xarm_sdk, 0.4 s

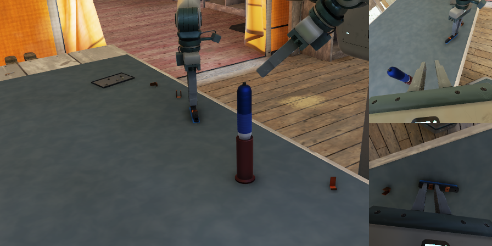R 598 -264 41, 1 0 -100, 43 90 0, 21. L 603 101 240, 35 -61 -71, -87 -50 0, 26. Base. Camera 1250 876 573, -43 -80 -42, -86 50 -6
right.set_servo_cartesian([598.0, -264.4, 41.4, -180.0, 0.3, 154.8])
right.set_gripper_position(138)
left.set_servo_cartesian([602.8, 101.5, 239.9, -179.8, -45.0, -60.1])
left.set_gripper_position(174)
base.move(0.0, 0.0, 0.0)

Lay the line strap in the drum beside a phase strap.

right.set_servo_cartesian([597.8, -262.6, 61.9, -180.0, 0.4, 154.8])
left.set_servo_cartesian([602.3, 101.4, 240.3, -179.8, -44.9, -60.2])
base.move(-0.1, 0.0, 0.0)
